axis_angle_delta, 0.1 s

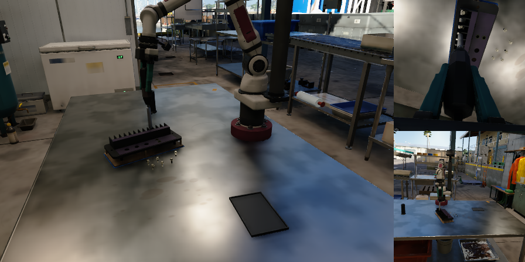R 421 -31 231, 17 7 -98, -37 93 0, 33. Camera 518 965 480, -25 -88 -40, -96 29 -2

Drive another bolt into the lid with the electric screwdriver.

position: 0.0 0.0 -0.4; rotation: -0.86 -0.21 -0.46 0.1; gripper: 0.0
